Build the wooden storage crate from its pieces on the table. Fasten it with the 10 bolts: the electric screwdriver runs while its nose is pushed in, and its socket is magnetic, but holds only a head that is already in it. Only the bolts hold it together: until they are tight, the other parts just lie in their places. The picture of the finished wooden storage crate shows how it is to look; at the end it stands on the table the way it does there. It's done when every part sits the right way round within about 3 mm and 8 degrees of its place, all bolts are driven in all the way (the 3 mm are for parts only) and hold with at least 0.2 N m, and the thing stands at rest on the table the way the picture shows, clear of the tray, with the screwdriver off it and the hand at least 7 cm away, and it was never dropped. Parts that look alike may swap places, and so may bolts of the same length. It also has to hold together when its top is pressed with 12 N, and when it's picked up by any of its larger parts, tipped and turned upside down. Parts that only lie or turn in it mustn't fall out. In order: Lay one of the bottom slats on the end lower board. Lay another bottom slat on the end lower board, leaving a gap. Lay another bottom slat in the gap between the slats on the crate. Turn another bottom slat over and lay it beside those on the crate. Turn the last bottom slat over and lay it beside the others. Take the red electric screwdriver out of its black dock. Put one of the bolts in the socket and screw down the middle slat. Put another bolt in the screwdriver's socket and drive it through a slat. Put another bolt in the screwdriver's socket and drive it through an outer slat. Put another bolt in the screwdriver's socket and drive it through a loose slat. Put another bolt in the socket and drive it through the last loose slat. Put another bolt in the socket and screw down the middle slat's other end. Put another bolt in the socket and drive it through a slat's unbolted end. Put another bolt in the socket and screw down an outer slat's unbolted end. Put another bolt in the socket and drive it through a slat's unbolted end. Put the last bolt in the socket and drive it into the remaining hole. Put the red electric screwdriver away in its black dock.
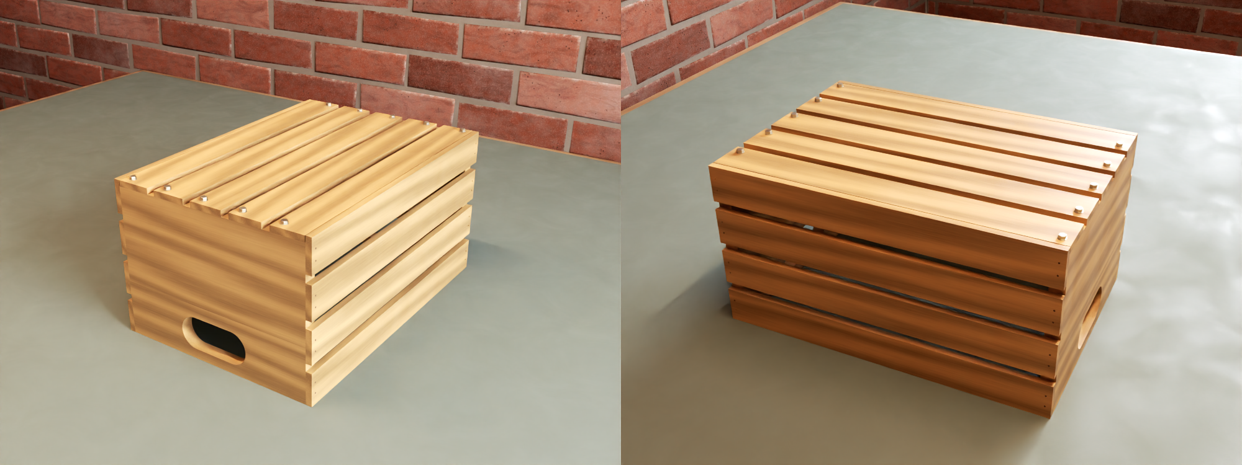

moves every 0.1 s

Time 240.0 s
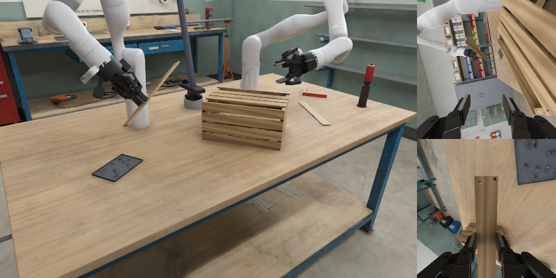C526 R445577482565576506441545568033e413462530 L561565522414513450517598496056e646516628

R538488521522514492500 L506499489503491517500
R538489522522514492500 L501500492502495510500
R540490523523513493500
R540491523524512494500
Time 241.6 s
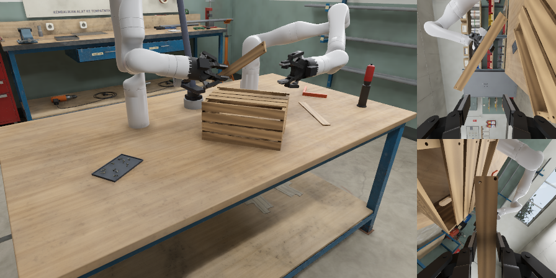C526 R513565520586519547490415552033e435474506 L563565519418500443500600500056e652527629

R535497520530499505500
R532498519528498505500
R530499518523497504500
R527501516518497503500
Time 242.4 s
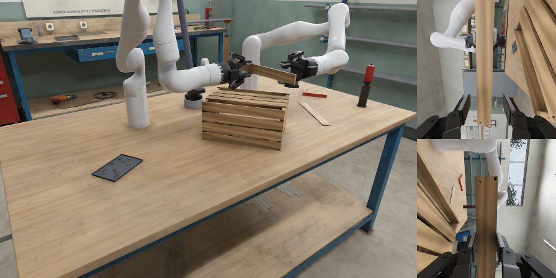C526 R536564533582499557499400499033e454488495 L563565519418500443500600500056e652527629

R503502503500500500500
hold
R500500499
hold
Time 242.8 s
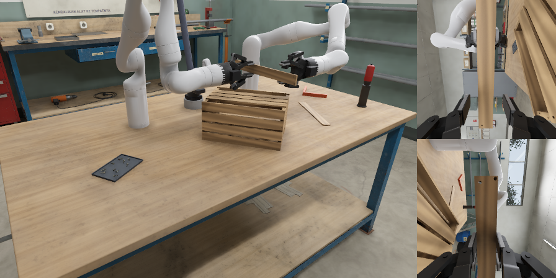C526 R536565534582499557499400499033e455489495 L563565519418500443500600500056e652527629

hold
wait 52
L500500500500500500492
L496500497
L490499493499501500500
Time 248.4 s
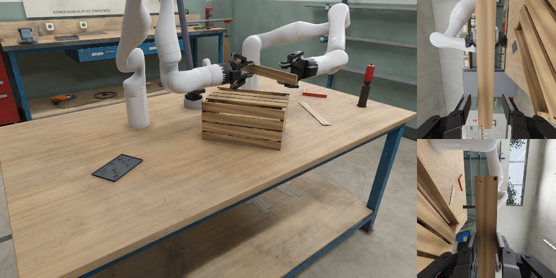C526 R536565534582499557499400499033e455488495 L563565518418500443500600500054e652527629

L488499492
L492499494
L495499495
L495499496
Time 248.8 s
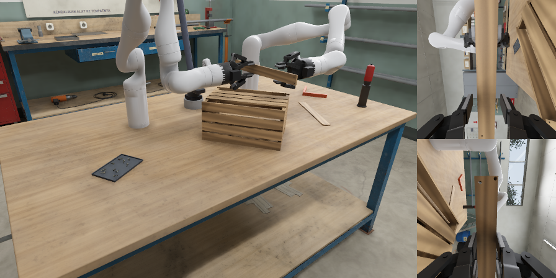C526 R536565534582499557499400499033e455488495 L559565515417500444500600500048e651528625

L495499497
L496500497
hold
L499500499
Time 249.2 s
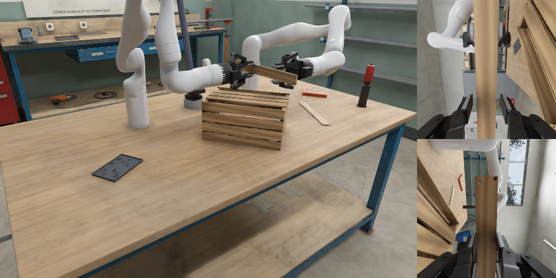C526 R536565534582499557499400499033e455488495 L557565514417500444500600499048e650529623

hold
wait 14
L500500500500500500460
L500500500500500500460
L500500500500500500460
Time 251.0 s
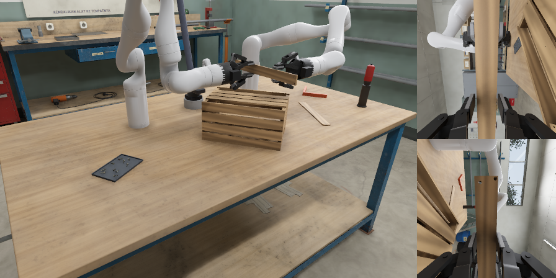C526 R536565534582499557499400499033e455488495 L557565514417500444500600500033e651529624

L500499500500500500467
hold
hold
L500500500
hold
L500500500500500500500
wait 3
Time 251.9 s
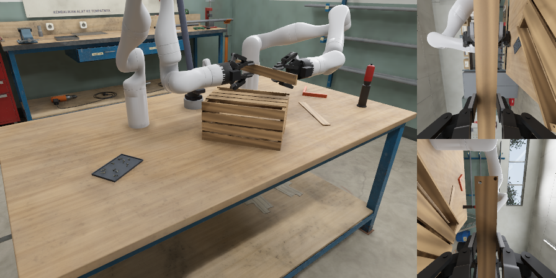C526 R536565534582499557499400499033e455489495 L557565514417500444500600500033e650528624

hold
hold
hold
R500500500500500500523
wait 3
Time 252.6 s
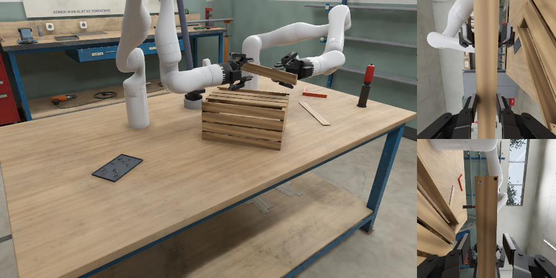C526 R536565534582499557499400499056e455489495 L557565514417500444500600499033e650528624

hold
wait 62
R499500500 L500500501
R496500497 L504500503
R491500494 L509500506
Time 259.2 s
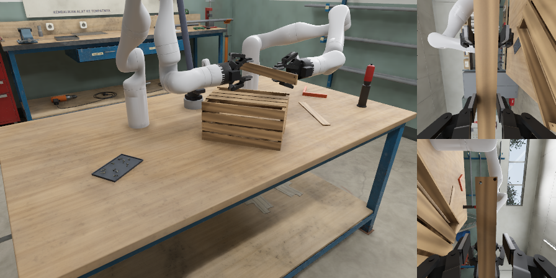C526 R535565533582499557499400499056e455489494 L558565515417500443500600500033e651528624

R486500490 L514500509
R483500488499500500500 L517500512500501499500
R479499485489499500500 L524493518499503494500
R476496483478498500500 L529485523497506488500
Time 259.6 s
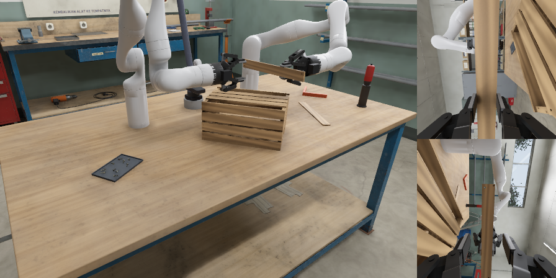C526 R527564528582505557499401510056e449486495 L567563521416504445506600498033e651524630

R477496482471497499500 L522479524495510480500
R480498484468496499500 L510480521493514474500
R481500486467494500500 L496481515491517471500
R479501485468492500500 L485483510491519471500
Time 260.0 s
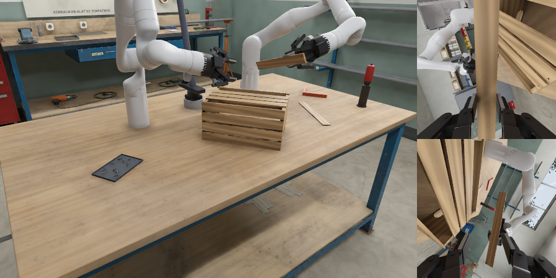C526 R518564521578530555495415553056e439472511 L570555529413530461540590482033e639502634

R478502484469490501500 L474486505490521472500
R478503483469488501500 L468489500490522473500
R478503482469486502500 L463493497489524474500
R477503482470485502500 L460496495488525475500
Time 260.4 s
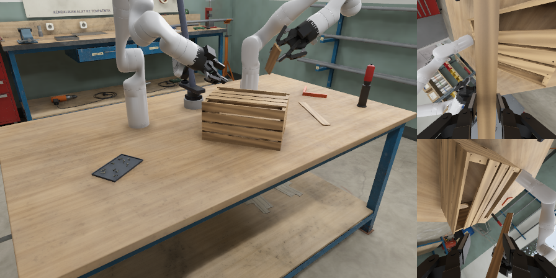C526 R508565514568555548484447583056e434465524 L557551530421558481559565452033e623488623

R478502483471484503500 L459502494488526475500
R478504484472482504500 L459506494488526476500
R478503483474481504500 L460509493489527477500
R477504483475480505500 L461512492489529477500
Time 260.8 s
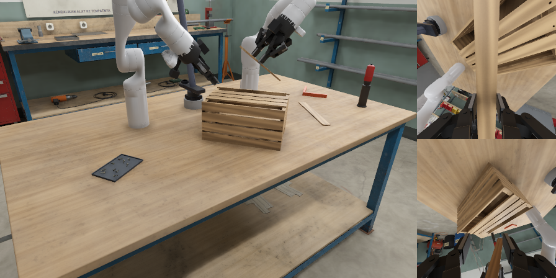C526 R498566507554575538462481591056e430461535 L540554527441580497550534421033e607483608

R477504484475478506500 L462515493489530478500
R477504484476477506500 L464518493489530479500
R478503483478476507500 L467523492490531479500
R478504483480475509500 L469527491490532479500
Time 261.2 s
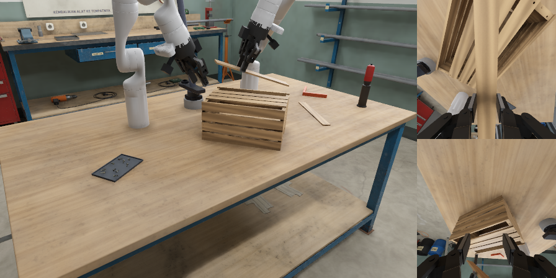C526 R488568499535590525434505575056e428459541 L526562524468595505515510402033e588483593

R479504483481474510500 L474531492491532479500
R479504485482474511500 L479533494492531480500e460510475
R479503485483474511500 L484534495494526484500
R480503486485473512500 L489534496496519488500
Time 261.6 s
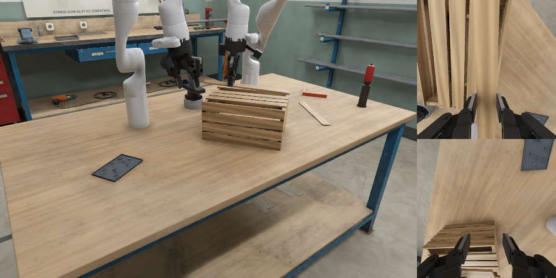C526 R479569492514599510410508543056e428459545 L518576522495600502475501403033e571488582

R481504486488476512500 L494531497497511493500
R483504488491481510500 L497527500498506497500
R486503490494488507500 L499519500
R490502493497493504500 L500514501
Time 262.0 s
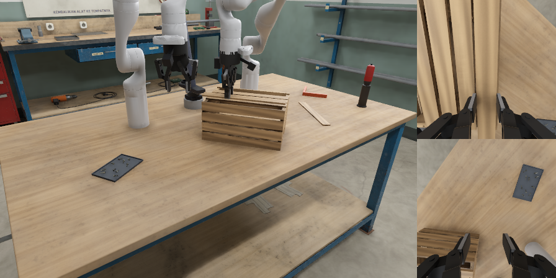C526 R472570488500600500402500519056e429458545 L516586521500600500468500405033e568490579

R494502496 L501507500
hold
L500500500
hold
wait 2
